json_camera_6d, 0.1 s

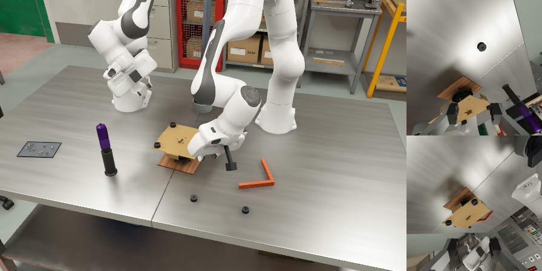R -232 -180 1300, 56 73 39, 73 -66 19, 42. L 18 70 1122, -42 65 63, -79 9 -61, 44. Camera 1653, 1 -80 -61
{"right": {"position": [-0.232, -0.180, 1.300], "rotation": [-0.396, -0.177, 0.901, 0.729, -0.657, 0.192], "gripper": 0.042}, "left": {"position": [0.018, 0.070, 1.122], "rotation": [0.452, 0.753, -0.479, -0.789, 0.087, -0.608], "gripper": 0.044}}

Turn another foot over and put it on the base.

{"right": {"position": [-0.251, -0.193, 1.272], "rotation": [-0.276, -0.052, 0.960, 0.609, -0.782, 0.133], "gripper": 0.042}, "left": {"position": [-0.003, 0.107, 1.127], "rotation": [0.507, 0.626, -0.592, -0.842, 0.212, -0.496], "gripper": 0.044}}
